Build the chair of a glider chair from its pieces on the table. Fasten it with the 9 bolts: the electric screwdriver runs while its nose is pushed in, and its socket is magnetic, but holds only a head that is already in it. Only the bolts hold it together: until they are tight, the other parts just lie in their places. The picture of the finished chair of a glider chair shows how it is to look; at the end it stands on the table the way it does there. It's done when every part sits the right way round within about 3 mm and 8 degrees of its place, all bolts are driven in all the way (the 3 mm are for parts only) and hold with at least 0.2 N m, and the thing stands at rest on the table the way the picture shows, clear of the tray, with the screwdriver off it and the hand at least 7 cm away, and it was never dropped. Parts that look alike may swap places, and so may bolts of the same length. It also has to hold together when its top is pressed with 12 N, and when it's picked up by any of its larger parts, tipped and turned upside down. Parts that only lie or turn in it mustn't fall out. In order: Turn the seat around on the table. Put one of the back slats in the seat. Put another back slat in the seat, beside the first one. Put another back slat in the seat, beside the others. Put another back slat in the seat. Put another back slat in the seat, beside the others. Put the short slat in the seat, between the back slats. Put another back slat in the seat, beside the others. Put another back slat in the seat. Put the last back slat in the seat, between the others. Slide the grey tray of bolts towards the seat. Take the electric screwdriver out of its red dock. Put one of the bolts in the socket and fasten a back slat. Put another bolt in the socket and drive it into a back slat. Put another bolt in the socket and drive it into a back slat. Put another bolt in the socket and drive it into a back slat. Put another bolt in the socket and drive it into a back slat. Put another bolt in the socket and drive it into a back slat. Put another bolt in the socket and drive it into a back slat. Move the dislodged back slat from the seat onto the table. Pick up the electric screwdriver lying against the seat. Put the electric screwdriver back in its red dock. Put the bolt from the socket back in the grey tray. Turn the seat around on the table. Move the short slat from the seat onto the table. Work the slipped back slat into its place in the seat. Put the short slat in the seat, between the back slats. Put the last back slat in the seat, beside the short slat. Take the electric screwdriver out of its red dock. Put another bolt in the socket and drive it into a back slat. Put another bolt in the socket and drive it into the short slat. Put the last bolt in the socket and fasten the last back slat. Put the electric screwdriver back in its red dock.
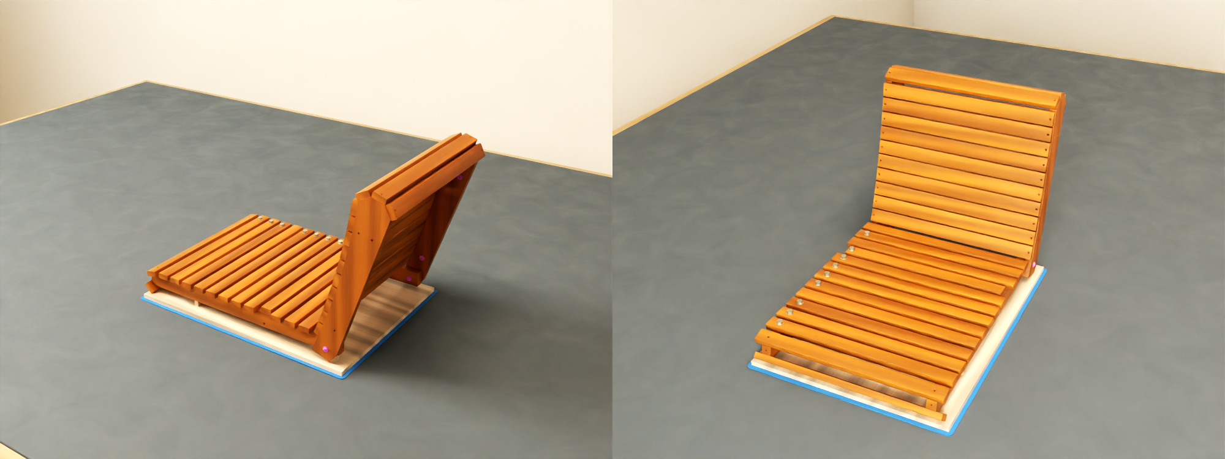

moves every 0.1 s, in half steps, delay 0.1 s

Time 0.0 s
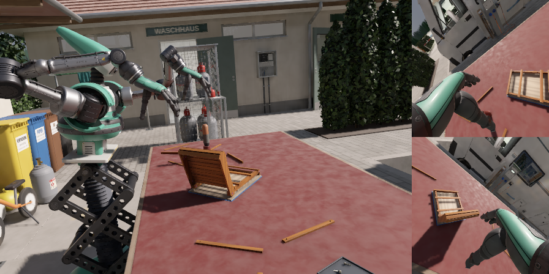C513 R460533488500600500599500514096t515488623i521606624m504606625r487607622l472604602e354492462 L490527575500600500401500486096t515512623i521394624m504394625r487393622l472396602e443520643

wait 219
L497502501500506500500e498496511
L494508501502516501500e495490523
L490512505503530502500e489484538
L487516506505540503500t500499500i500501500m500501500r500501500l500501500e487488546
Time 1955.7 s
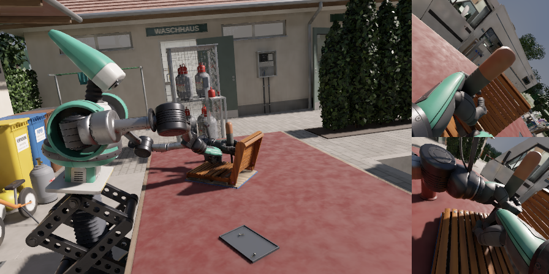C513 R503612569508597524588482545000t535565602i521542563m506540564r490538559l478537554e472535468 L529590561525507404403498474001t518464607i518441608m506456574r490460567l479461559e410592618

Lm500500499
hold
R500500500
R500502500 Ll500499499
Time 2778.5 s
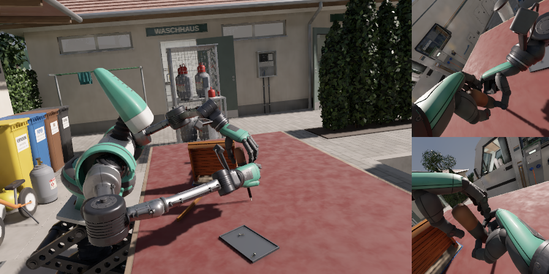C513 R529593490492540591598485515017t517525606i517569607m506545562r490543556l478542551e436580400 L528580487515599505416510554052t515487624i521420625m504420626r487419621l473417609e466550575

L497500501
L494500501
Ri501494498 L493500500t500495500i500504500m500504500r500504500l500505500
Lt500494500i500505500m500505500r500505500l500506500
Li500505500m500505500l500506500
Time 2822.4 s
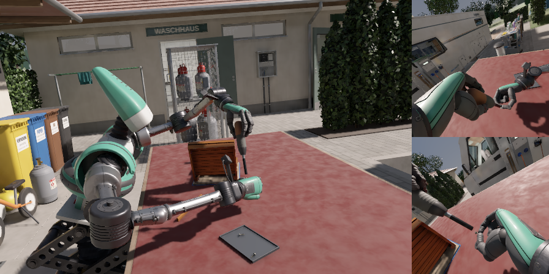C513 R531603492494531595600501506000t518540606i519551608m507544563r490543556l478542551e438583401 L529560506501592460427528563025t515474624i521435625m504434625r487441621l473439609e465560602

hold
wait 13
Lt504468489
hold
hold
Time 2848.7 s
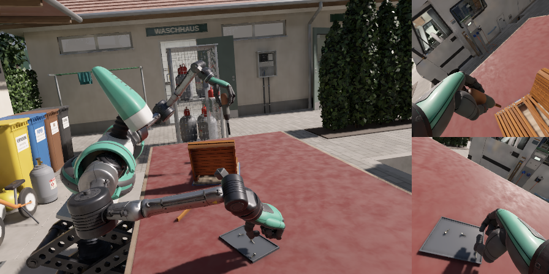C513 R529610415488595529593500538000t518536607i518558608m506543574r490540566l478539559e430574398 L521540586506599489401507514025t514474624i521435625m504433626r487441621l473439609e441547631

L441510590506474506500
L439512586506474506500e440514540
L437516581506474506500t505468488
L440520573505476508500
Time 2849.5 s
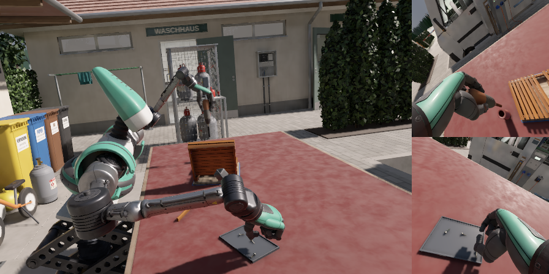C513 R529610415488595529593500538000t518536607i518558608m506543574r490540566l478539559e430574398 L499549617501600495402500482025t515474624i521435625m504433626r487441621l473439609e419556645

L485530516502494501500
L491526506
L497516501
hold
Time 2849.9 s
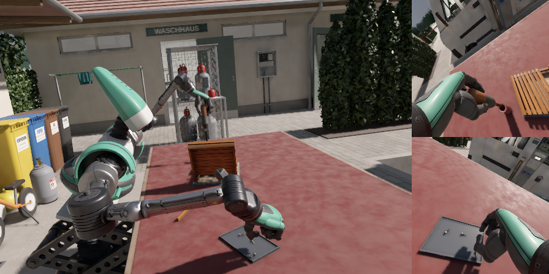C513 R529610415488595529593500538000t518536607i518558608m506543574r490540566l478539559e430574398 L496556620500600496402499478025t515474624i521435625m504433626r487441621l473439609e414560648

hold
L498496499
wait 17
Li499518494
hold
hold
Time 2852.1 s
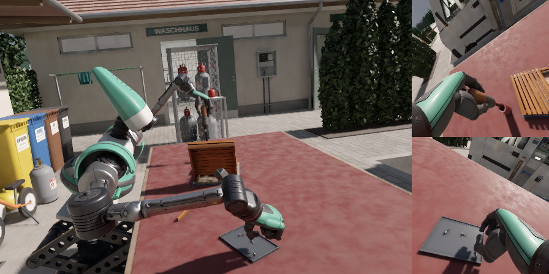C513 R529610415488595529593500538000t518536607i518558608m506543574r490540566l478539559e430574398 L496556620500600496402499478025t515474624i521435625m504433626r487441621l473439609e414560648

hold
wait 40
Lm500514494
hold
hold
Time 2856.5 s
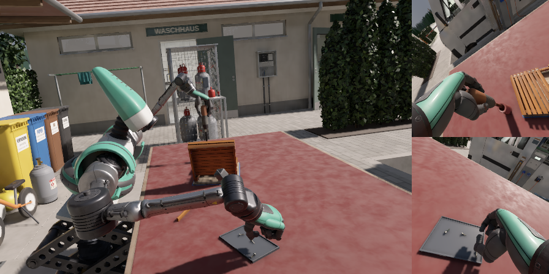C513 R529610415488595529593500538000t518536607i518558608m506543574r490540566l478539559e430574398 L496556620500600496402499478025t515474624i520435625m504433626r487441621l473439609e414560648

hold
hold
Lt503468488
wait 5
Lt502469488
hold
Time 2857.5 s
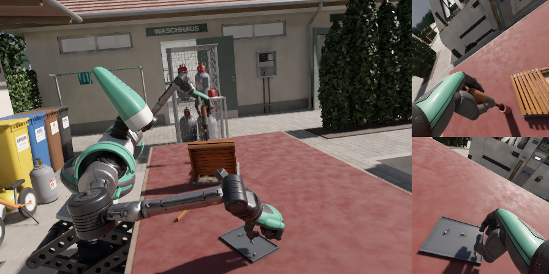C513 R529610415488595529593500538000t518536607i518558608m506543574r490540566l478539559e430574398 L496556620500600496402499478025t516474624i520435625m503433626r487441621l473439609e414560648

hold
L498500499502500501500
L497506498506500502500
L495512497507500500500
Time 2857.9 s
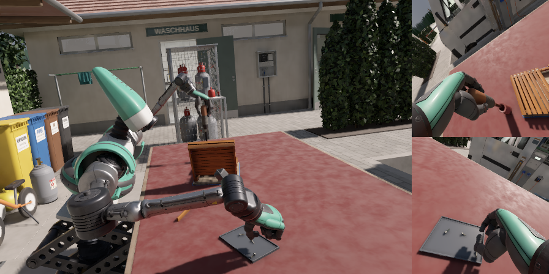C513 R529610415488595529593500538000t518536607i518558608m506543574r490540566l478539559e430574398 L496556620500600496402499478025t515474624i520435625m503433626r487441621l473439609e414560648

L497516498504500501500
L498520499
L498524499
L497530501
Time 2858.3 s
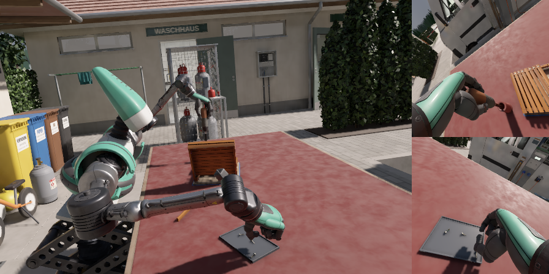C513 R529610415488595529593500538000t518536607i518558608m506543574r490540566l478539559e430574398 L496560620499600500402499478025t515474624i520435625m503433626r487441621l473439609e413561649

L497534501
L498540499
L498540499
L498538499
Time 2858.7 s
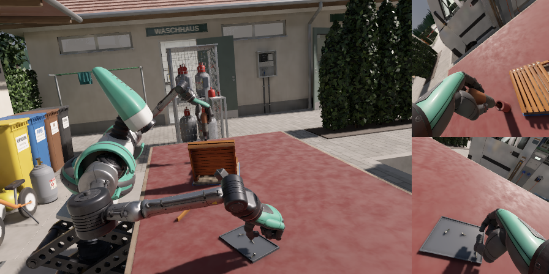C513 R529610415488595529593500538000t518536607i518558608m506543574r490540566l478539559e430574398 L496567620499600500402499478025t515474624i520435625m503433626r487441621l473439609e409564650

L498532499
L498522499
hold
hold
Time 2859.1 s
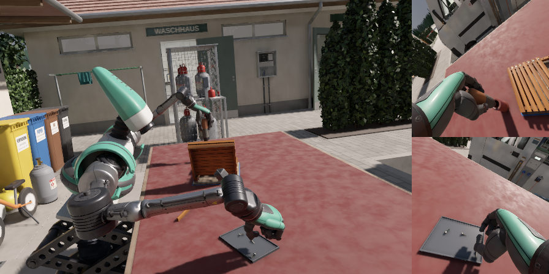C513 R529610415488595529593500538000t518536607i518558608m506543574r490540566l478539559e430574398 L496574620499600500402499478025t515474624i520435625m503433626r487441621l473439609e406566651

hold
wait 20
Lt502469488
hold
hold
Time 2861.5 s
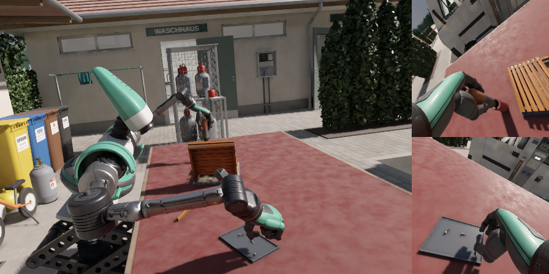C513 R529610415488595529593500538000t518536607i518558608m506543574r490540566l478539559e430574398 L496574620499600500402499478025t515474624i520435625m503433626r487441621l473439609e406566651

Lt503469488
hold
hold
Lt504469488
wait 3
L500498500
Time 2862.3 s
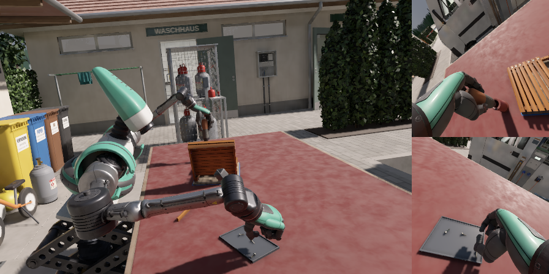C513 R529610415488595529593500538000t518536607i518558608m506543574r490540566l478539559e430574398 L496574620499600500402499478025t514474624i520435625m503433626r487441621l473439609e406566651

L500504500
L499508502
L499510502
L500508500
L498510499
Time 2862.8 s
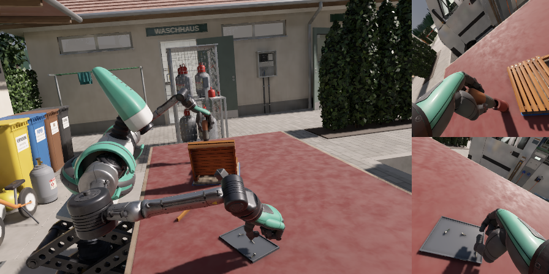C513 R529611415488595529593500538000t518536607i518558608m506543574r490540566l478539559e430574398 L496576620499600500402499478025t514474624i520435625m503433626r487441621l473439609e405567651

L498508499
L498508499t505469488
L500506500
L500506500
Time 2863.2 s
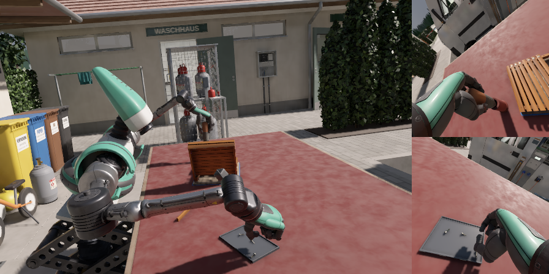C513 R529610415488595529593500538000t518536607i518558608m506543574r490540566l478539559e430574398 L496578620499600500402499478025t514474624i520435625m503433626r487441621l473439609e405568651

L500502500t503469488
L498500499
L498500499
L498502499
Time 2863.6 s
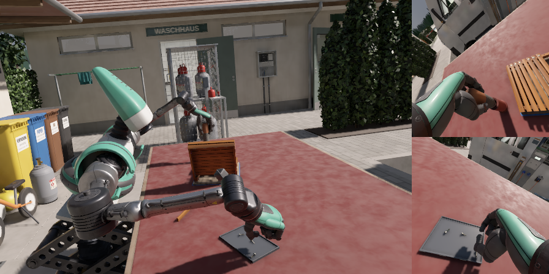C513 R529610415488595529593500538000t518536607i518558608m506543574r490540566l478539559e430574398 L496580620499600500402499478025t515474624i520435625m503433626r487441621l473439609e404568651

L499502502
L499502502
hold
L498502499
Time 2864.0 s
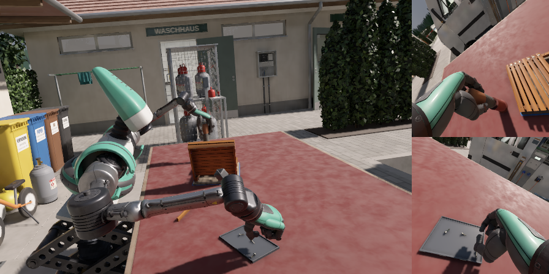C513 R529611415488595529593500538000t518536607i518558608m506543574r490540566l478539559e430574398 L496581620499600500402499478025t515474624i520435625m503433626r487441621l473439609e404568651

hold
L498502499
L497502501
hold
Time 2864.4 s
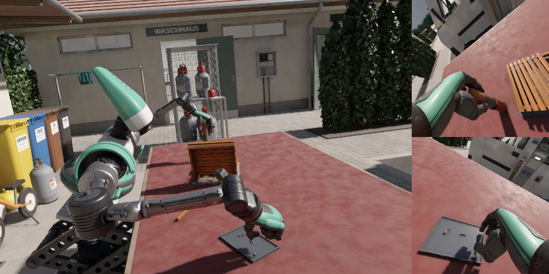C513 R529611415488595529593500538000t518536607i518558608m506543574r490540566l478539559e430574398 L496581620499600500402499478025t515474624i520435625m503433626r487441621l473439609e403568651

L500496500
hold
hold
hold
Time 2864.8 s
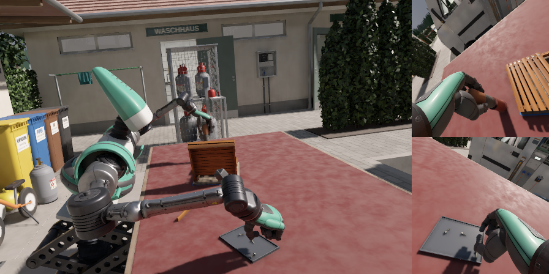C513 R529611415488595529593500538000t518536607i518558608m506543574r490540566l478539559e430574398 L496581620499600500402499478025t515474624i520435625m503433626r487441621l473439609e404568651

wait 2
Lt502469489
hold
L497498501
hold
Lt502469488
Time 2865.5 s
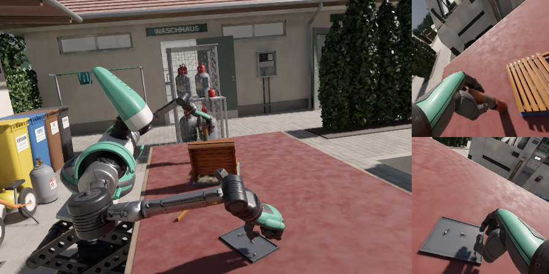C513 R529610415488595529593500538000t518536607i518558608m506543574r490540566l478539559e430574398 L496581620499600500402499478025t515474624i520435625m503433626r487441621l473439609e403568651

hold
hold
hold
hold
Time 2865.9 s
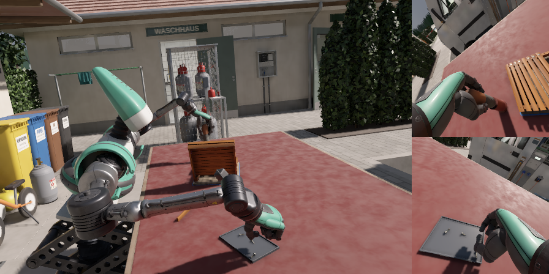C513 R529611415488595529593500538000t518536607i518558608m506543574r490540566l478539559e430574398 L496581620499600500402499478025t514474624i520435625m503433626r487441621l473439609e403568651

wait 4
Lt504469489
hold
hold
hold
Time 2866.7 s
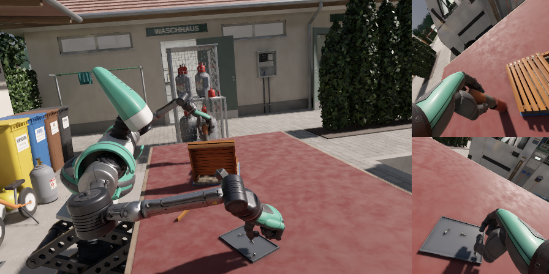C513 R529611415488595529593500538000t518536607i518558608m506543574r490540566l478539559e430574398 L496581620499600500402499478025t514474624i520435625m503433626r487441621l473439609e403568651

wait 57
L498500499
hold
L500502500t502484495i500509497m501508497
Lt500501500i500501500m500501500
Li500499500m500499500r500499500l500499500
